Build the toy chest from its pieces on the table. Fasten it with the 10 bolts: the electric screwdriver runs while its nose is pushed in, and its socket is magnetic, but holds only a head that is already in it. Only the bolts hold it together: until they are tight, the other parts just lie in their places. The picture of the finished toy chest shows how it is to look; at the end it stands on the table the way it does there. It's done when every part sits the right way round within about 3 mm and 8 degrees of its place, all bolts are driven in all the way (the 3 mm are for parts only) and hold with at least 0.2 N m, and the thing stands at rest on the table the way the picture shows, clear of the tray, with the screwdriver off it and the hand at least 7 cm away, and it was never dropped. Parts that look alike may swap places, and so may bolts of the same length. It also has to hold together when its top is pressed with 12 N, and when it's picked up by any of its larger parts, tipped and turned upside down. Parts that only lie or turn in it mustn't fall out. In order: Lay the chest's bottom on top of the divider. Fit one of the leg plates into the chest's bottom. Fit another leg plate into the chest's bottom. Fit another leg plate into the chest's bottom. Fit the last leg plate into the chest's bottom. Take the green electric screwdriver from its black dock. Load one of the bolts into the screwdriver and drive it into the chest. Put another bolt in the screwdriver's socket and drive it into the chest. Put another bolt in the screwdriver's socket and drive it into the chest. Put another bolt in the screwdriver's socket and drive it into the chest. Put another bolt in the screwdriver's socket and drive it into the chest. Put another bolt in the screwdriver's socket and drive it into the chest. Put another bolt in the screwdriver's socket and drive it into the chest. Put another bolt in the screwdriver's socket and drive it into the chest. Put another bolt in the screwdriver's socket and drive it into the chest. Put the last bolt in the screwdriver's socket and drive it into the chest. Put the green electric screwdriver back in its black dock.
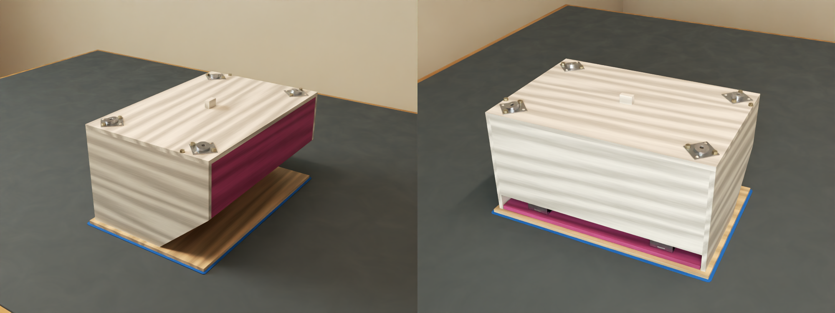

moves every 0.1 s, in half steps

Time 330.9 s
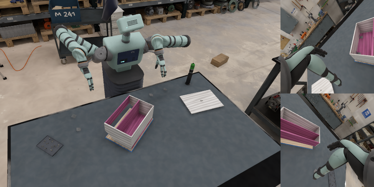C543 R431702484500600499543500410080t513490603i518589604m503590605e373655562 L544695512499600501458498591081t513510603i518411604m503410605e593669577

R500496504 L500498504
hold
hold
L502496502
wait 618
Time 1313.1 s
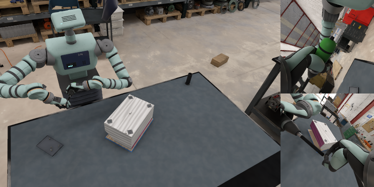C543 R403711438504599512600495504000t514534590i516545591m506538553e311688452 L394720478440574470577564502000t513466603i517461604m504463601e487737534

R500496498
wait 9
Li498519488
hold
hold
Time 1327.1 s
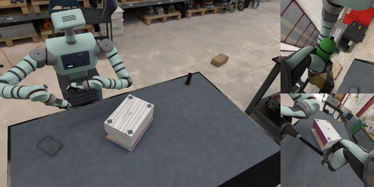C543 R403712438493597522600507503000t516534590i516544591m506538553e316685450 L394720478440574470577564502000t512466603i517461604m504463601e487737533

Rt500506496i501495497
hold
hold
Rt500506497
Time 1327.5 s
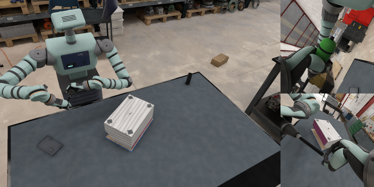C543 R403712438493597522600507503000t516534590i517545591m506538553e316685450 L394720478440574470577564502000t512466603i517461604m504463601e487737533

hold
hold
hold
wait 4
R500496502502504496500
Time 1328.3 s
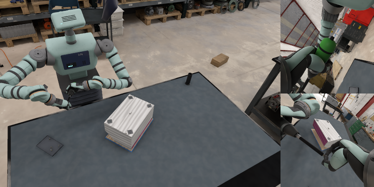C543 R403712438494597522600506502000t516534590i517545591m506538553e316685450 L394720478440574470577564502000t512465603i517461604m504463601e487737534

R498496502506508490500
R498498502510512484500
R498498502510514482500
R498498502508514484500
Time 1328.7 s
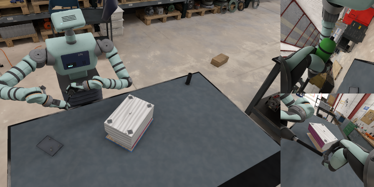C543 R403711438507596529600495493000t516534590i517545591m506538553e311688452 L394720478440574470577564502000t512466603i517461604m504463601e487737534

R498498502508512484500
R500500504506508488500 Lt506481492
R500498506
R500496506
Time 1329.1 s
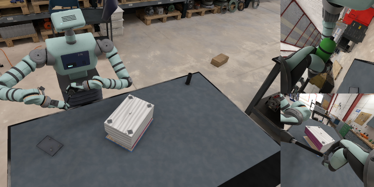C543 R403712438515594531599488488000t516534590i517545591m506538553e308691454 L394720478440574470577564502000t512466603i517461604m504463601e487737534

hold
R500498506
hold
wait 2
Rt500506496
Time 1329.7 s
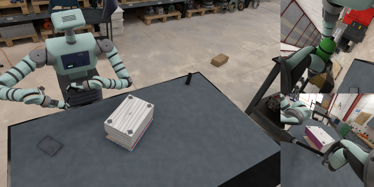C543 R403712438515594531599488488000t516534590i517545591m506538553e307691454 L394720478440574470577564502000t512466603i517461604m504463601e487737533

R504496504
R502496504500500498500
R500496502500500494500
R498496502500500492500
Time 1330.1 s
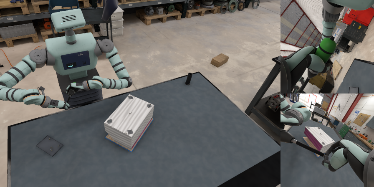C543 R403711438518593531598485488000t515534590i517545591m506538553e307691454 L394720478440574470577564502000t512466603i517461604m504463601e487737534

R498496504500500492500
R498498504500500494500i500495498
R502498504500500494500
R504498504500500498500
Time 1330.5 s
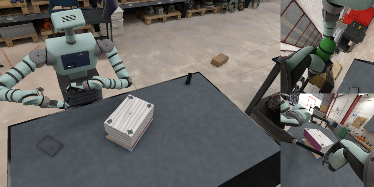C543 R403712439522592531597481488000t515534590i516545591m506538553e305693455 L394720478440574470577564502000t513466603i517461604m504463601e487737534

R504498502500500506500i501495497
R502496502500500510500
R500496504498500512500
R500496506498500512500
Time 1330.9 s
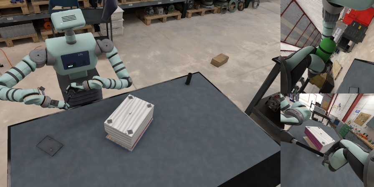C543 R403712438516594531598487488000t515534590i516545591m506538553e307691454 L394720478440574470577564502000t513466603i517461604m504463601e487737534

R500496506500500512500
R500496504500500512500
R502496504500500510500
hold
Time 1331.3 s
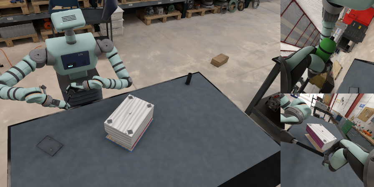C543 R403712439508595532599496488000t515534590i516545591m506538553e309688453 L394720478440574470577564502000t513466603i517461604m504463601e487737534

R502496504500500496500
R500496504498500490500
R498498504500500488500
R498498504500500492500
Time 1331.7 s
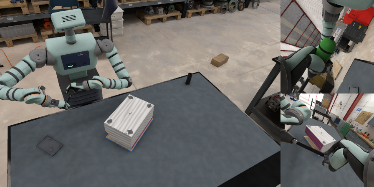C543 R403712439514594531599489488000t515534590i516545591m506538553e308690453 L394720478440574470577564502000t513466603i517461604m504463601e487737534

hold
hold
hold
hold
Lt505481492
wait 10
R502496500
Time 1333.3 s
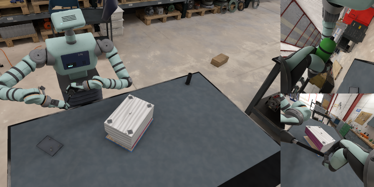C543 R403712439515594531599489488000t515534590i516545591m506538553e307690454 L394720478440574470577564502000t512466603i517461604m504463601e487737534

R502496498
R500498498
R500498498
R500496500
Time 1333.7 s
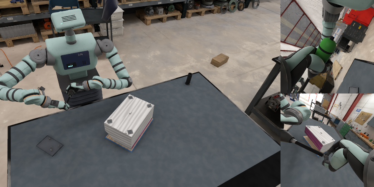C543 R403712438515594531599489488000t515534590i516545591m506538553e308691453 L394720478440574470577564502000t512466603i517461604m504463601e487737533

hold
hold
hold
hold
hold
hold
hold
hold
hold
hold
hold
hold
hold
hold
hold
hold
hold
hold
hold
hold
hold
hold
Rt501506496
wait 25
R500496502500498502500
R502496502498498510500
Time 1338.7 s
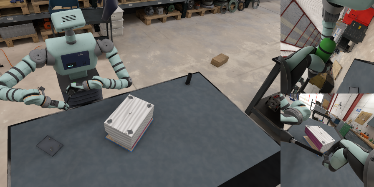C543 R403712437514594531599489488000t515534590i516545591m506538553e308690453 L394720478440574470577564502000t512466603i517461604m504463601e487737533

R502498504498496518500
R504498504497492528500
R504496504495490534500
R504496504495490534500
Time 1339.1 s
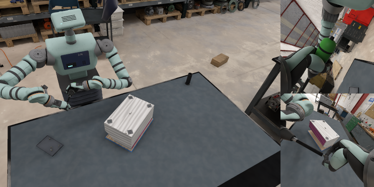C543 R403712437494595530599509494000t515534590i516545591m506538553e315685450 L394720478440574470577564502000t512466603i517461604m504463601e487737533

R504496504495492530500
R502496504494496522500
R500496504496498514500
R498496504498498506500
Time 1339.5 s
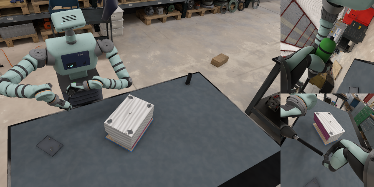C543 R403712438476593526597526497000t515534590i516545591m506538553e322680448 L394720478440574470577564502000t512466603i517461604m504463601e487737533

hold
hold
hold
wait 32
R500496504500498498500
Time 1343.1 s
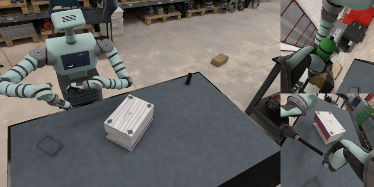C543 R403712438476593526597526498000t515534590i516545591m506538553e322679448 L394720478440574470577564502000t512466603i517461604m504463601e487737534

R500496506500496496500
R500496508
hold
hold
R498498504
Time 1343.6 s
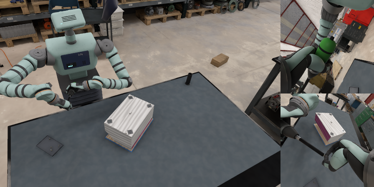C543 R403712438477594526597524499000t515534590i516545591m506538553e322680448 L394720478440574470577564502000t512466603i517461604m504463601e487737534

hold
R502496502
hold
R502496504
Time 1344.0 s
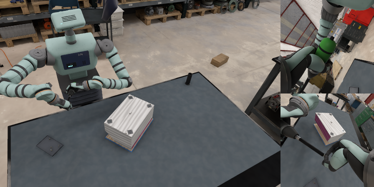C543 R403712438477594526597524499000t515534590i516545591m506538553e322680448 L394720478440574470577564502000t512466603i517461604m504463601e487737534

R502498504500500496500 Li498520487
R500498504500500494500
R496496504500498494500
R496496504500500492500
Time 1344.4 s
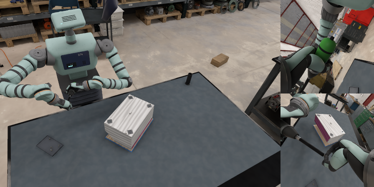C543 R403712439480595525598521500000t515534590i516545591m506538553e320681448 L394720478440574470577564502000t512466603i517462603m504463601e487737534

R500496504500500492500 Li498519489
R500496504500500492500
R502496504500500498500
R504498504498500506500 Lt506481492
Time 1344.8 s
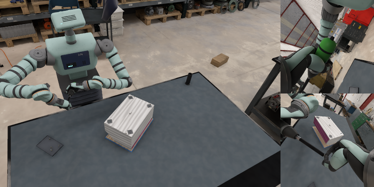C543 R403712439484595526599516500000t515534590i516545591m506538553e319682449 L394720478440574470577564502000t512466603i517461604m504463601e487737534

R502498504498500510500
R500498504500500512500
R500496504500500512500
R498496504500500512500
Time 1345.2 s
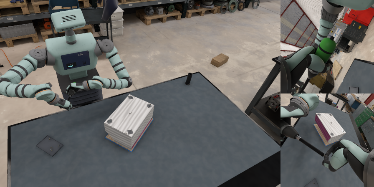C543 R403712439476594525597525499000t515534590i516545591m506538553e322680448 L394720478440574470577564502000t513466603i517461604m504463601e487737534

R500496504500500512500
R502498504498500512500
R502498504498500504500
R502496504500500494500 Li498520487
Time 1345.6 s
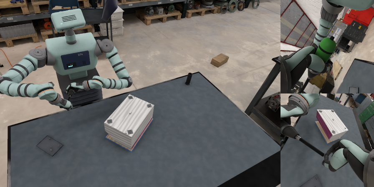C543 R403712439470592525595531499000t515535590i516545591m506538553e324678447 L394720478440574470577564502000t513466603i517461604m504463601e487737534

R500496504500500490500
R496498504500500488500
Li498519488
hold
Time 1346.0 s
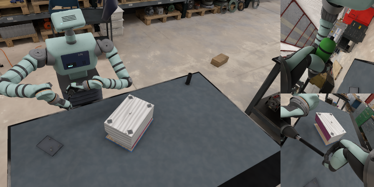C543 R403712439477594525597524499000t515535590i516545591m506538553e322680448 L394720478440574470577564502000t512466603i517462603m504463601e487737534

hold
hold
hold
hold
hold
hold
R500496504
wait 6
Li498518489
R500496502
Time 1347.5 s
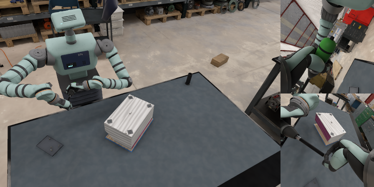C543 R403712439477594525597524499000t515535590i516545591m506538553e322680448 L394720478440574470577564502000t512466603i517462603m504463601e487737534

R500496500
R500496498
R500496498t501506497
R500496500
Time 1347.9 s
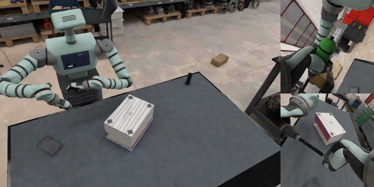C543 R403712438477594525597524499000t515535590i516545591m506538553e322680448 L394720478440574470577564502000t512466603i517462603m504463601e487737534

hold
hold
hold
hold
hold
hold
hold
hold
hold
hold
hold
hold
hold
hold
hold
Lt506480491
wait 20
Lt507480491
hold
hold
hold
hold
hold
hold
hold
hold
hold
Rt501505497
hold
R500496502500500496500
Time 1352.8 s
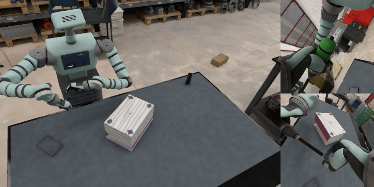C543 R403712438477594525597524499000t515535590i516545591m506538553e322680448 L394720478440574470577564502000t512466603i517461603m504463601e487737534

R500496502500500492500
R498496502500500486500
R496498502499500476500
R496498502499498470500
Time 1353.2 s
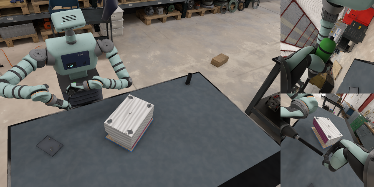C543 R403712438490596525599510500000t515535590i516545591m506538553e317683449 L394720478440574470577564502000t512466603i517461603m504463601e487737534

R498498504499498468500
R498498504499500468500
R498496504499500468500
R498496504501498468500
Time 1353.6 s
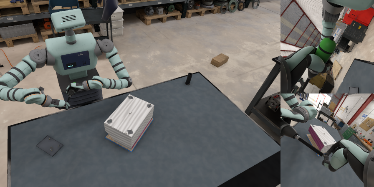C543 R403711438514596524599485501000t515535590i516545591m506538553e310691453 L394720478440574470577564502000t512466603i517461603m504463601e487737534

R498498504501498468500
R498498502501500468500
R500498502501500468500
R500500504499498470500
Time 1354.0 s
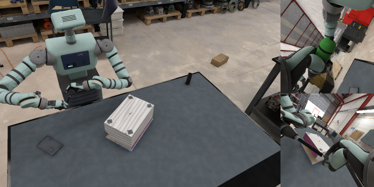C543 R403711438537590525592462501000t515535590i516545591m506538553e304700457 L394720478440574470577564502000t512466603i517461603m504463601e487737534

R498500504500498478500
R500500504500500488500
R502498504500500494500
hold
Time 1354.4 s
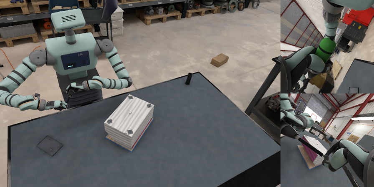C543 R403711438544586525589454502000t515535590i516545591m506538553e303705459 L394720478440574470577564502000t512466603i517461603m504463601e487737533

hold
hold
Ri501494497
hold
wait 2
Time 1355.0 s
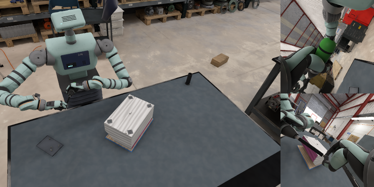C543 R403711438544586525589454502000t515535590i516544592m506538553e303705459 L394720478440574470577564502000t513465603i518460604m504463601e487737533

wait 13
Li498518490
hold
Li498518489
Ri501494496
hold
hold
Li498519489
hold
hold
hold
hold
hold
hold
hold
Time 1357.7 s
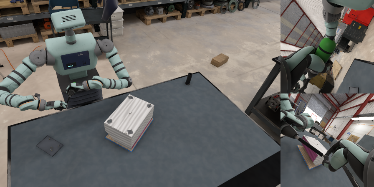C543 R403711438544586525589454502000t515534590i516544592m506538553e303705459 L394720478440574470577564502000t513465602i517460604m504463601e487737533

hold
R500498502504500498500
R498498502510500492500
R498498502514500488500
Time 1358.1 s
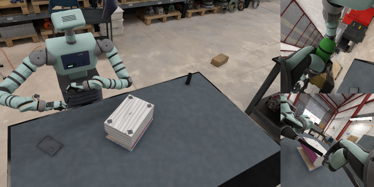C543 R402711438548583530587450499000t515534590i516544592m506538553e303707460 L394720478440574470577564502000t513465602i517460604m504463601e487737533

R500500502516502486500
R500500504512502488500
hold
R500496506
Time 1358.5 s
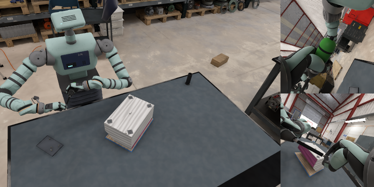C543 R402712438553577535583445495000t515535590i516544592m506538553e302711462 L394720478440574470577564502000t513465602i517460604m504463601e487737533

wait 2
R500498504
hold
R502496504
Rt500505498 Li498520488
hold
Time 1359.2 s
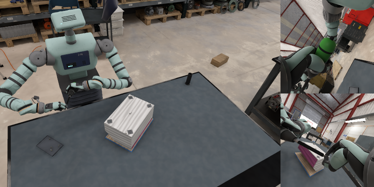C543 R402712438553577535583445495000t515535590i516544592m506538553e302711462 L394720478440574470577564502000t513465602i517460604m504463601e487737533

R502496504500498498500
R500496504500498496500t501505498
R498498504500500494500
R498498504500500492500
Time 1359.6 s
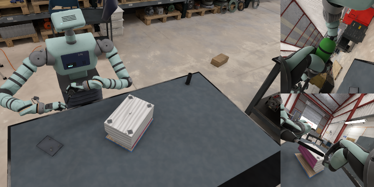C543 R402712439555576535582442496000t515535590i516544592m506538553e302713462 L394720478440574470577564502000t513465602i517460604m504463601e487737533

R500496504500500492500 Lt506481492
R502498504500500492500
R502498504500500498500
R504496504500500506500
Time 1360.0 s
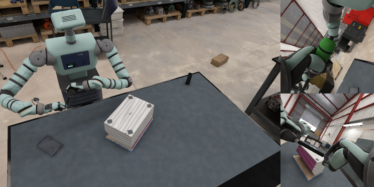C543 R402712439559573535579439496000t515535590i516544592m506538553e303715463 L394720478440574470577564502000t513466603i517460604m504463601e487737534

R504496504500500510500
R500496504500500510500e498476490
R500494504500500510500
R500496504498502512500
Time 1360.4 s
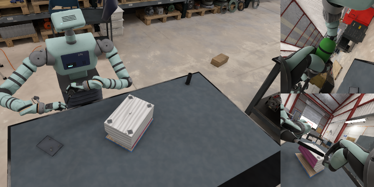C543 R402712439553577536583445495000t515535590i516544592m506538553e302710462 L394720478440574470577564502000t513466603i517461604m504463601e487737534

R500496504498502512500
R500496504500500512500
R502496504
R502496504500500498500
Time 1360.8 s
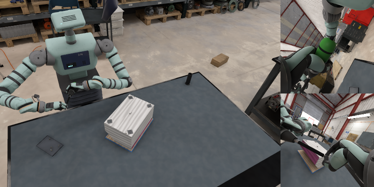C543 R402712439547581535587452495000t515535590i516544592m506538553e302706460 L394720478440574470577564502000t513466603i517461604m504463601e487737534

R502496504500500490500
R500498504500500488500
R498498504498500490500
hold
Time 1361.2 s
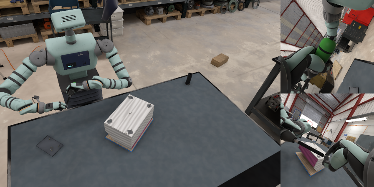C543 R402712439553577535583445495000t515535590i516544592m506538553e302710462 L394720478440574470577564502000t513466603i517461604m504463601e487737534

hold
hold
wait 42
Ri501494495
hold
